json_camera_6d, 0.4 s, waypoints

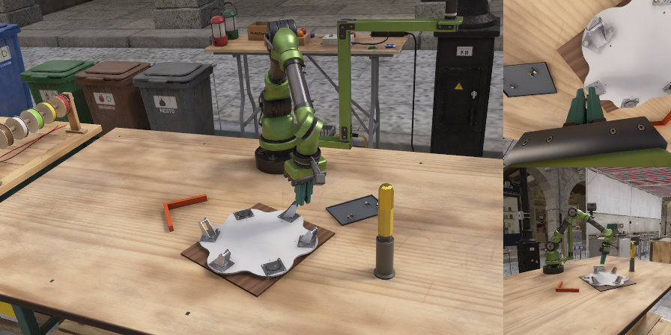R 133 79 1334, 0 78 62, -90 27 -34, 8. Camera 783, -10 -89 -45
{"arm": {"position": [0.133, 0.079, 1.334], "rotation": [0.438, 0.556, -0.706, -0.899, 0.275, -0.341], "gripper": 0.008}}

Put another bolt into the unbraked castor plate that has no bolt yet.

{"arm": {"position": [0.106, 0.108, 1.344], "rotation": [0.160, 0.620, -0.768, -0.985, 0.154, -0.080], "gripper": 0.006}}
